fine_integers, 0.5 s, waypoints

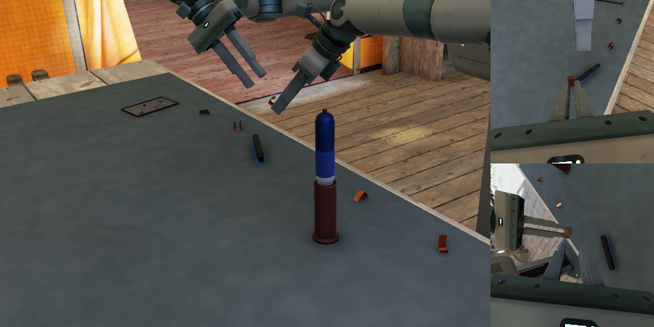R 627 -210 200, -33 56 -76, 43 -62 -65, 30. L 609 -135 150, 32 -54 -78, -82 -57 6, 11. Base. Camera 1250 876 573, -43 -80 -42, -86 50 -6
62710,-20955,19956,-23384,-7061,2161,2975,60856,-13521,14980,23738,-12121,7967,1124,0,0,0

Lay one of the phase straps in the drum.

63375,-19365,18808,-22922,-6104,2586,2975,60925,-15416,14348,22484,-12955,9220,902,-14,8,2
